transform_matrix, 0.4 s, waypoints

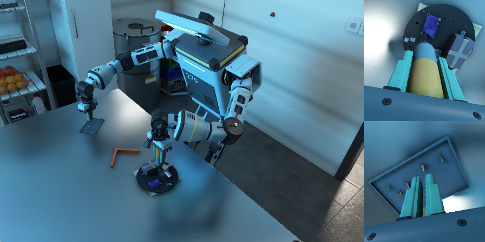R 610 -383 47, 0 0 -100, -92 -39 0, 7. L 567 265 199, 0 0 -100, 5 -100 0, 34. Base. Camera 1127 1029 1113, -53 -60 -60, -77 64 5
right matrix: 0.394 -0.919 0.002 0.610 -0.919 -0.394 -0.002 -0.383 0.002 -0.001 -1.000 0.047; gripper: 0.007
left matrix: 0.999 0.048 0.003 0.567 0.048 -0.999 0.001 0.265 0.003 -0.001 -1.000 0.199; gripper: 0.034
base: 0.000 0.000 0.000

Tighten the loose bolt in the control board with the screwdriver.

right matrix: 0.394 -0.919 0.001 0.610 -0.919 -0.394 -0.002 -0.383 0.002 -0.001 -1.000 0.046; gripper: 0.008
left matrix: 0.949 0.314 0.001 0.604 0.314 -0.949 0.001 0.240 0.001 0.000 -1.000 0.213; gripper: 0.000
